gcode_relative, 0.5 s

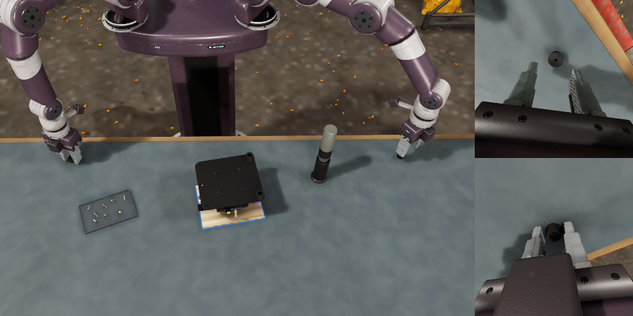R 328 -380 16, 0 0 -100, -35 -94 0, 31. L 347 630 58, 0 0 -100, -57 82 0, 46. Base. Camera 1145 117 1101, -59 1 -81, 2 100 -1

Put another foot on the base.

T1 G91 G1 X0.0 Y1.7 Z15.3 A0.0 B0.2 C0.0 S19.6
